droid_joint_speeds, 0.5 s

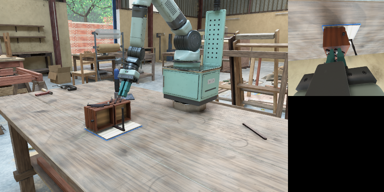R joints 10 38 -12 139 137 33 15, 406 -116 135, 52 10 -85, -19 98 0, 12. Camera 1030 668 389, -68 -69 -26, -71 70 -1

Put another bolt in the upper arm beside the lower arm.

[0.56, -0.44, 0.35, 0.03, -1.04, -0.54, 0.92, 0.87]
